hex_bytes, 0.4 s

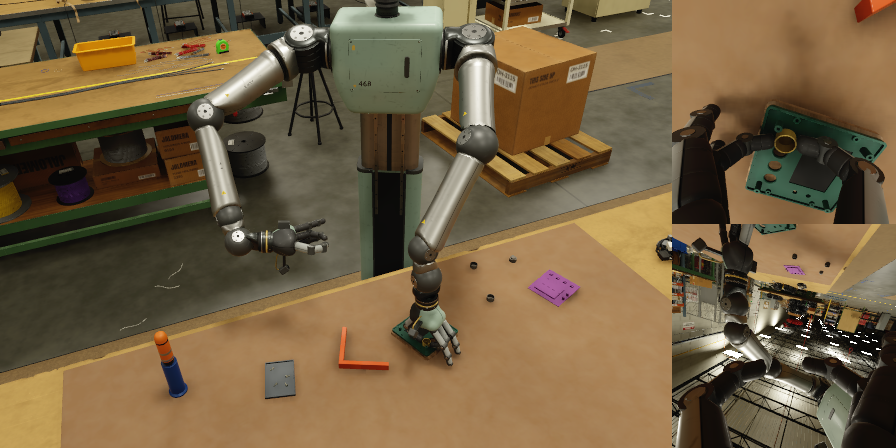R -67 917 1174, 99 10 7, -10 29 95, 36, tips 0 -28 129, 23 102 129, 0 26 131, -23 100 131. L 190 1173 1033, 5 100 -5, -81 7 59, 20, tips 0 21 129, 23 -78 145, 0 -17 131, -23 -78 145. Base. Camera 1190, -3 59 81, 100 5 0

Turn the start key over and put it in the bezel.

800800800800800800B688008008008008008008008008008008008008058017D8800800800C018008497FF8007A37D28007B07FB8007A37D2800800800
